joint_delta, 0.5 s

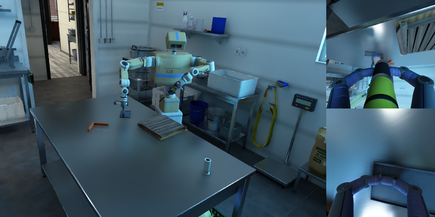R joints 88 67 -121 73 -48 5 -71, 386 -572 2, 16 -3 -99, -98 15 -17, 0, tips 0 -8 130, 0 6 130. L joints 96 2 -101 86 -30 6 3, 392 -160 212, 4 -75 -66, 100 7 -2, 24, tips 0 22 130, 0 -18 130. Torso joints 480. Base. Camera 2364 -891 894, -88 31 -37, 30 95 7

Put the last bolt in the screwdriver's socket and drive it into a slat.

R500456490438452552491500t500503498i500496498 L501500500501499500501485t500481489i500529479
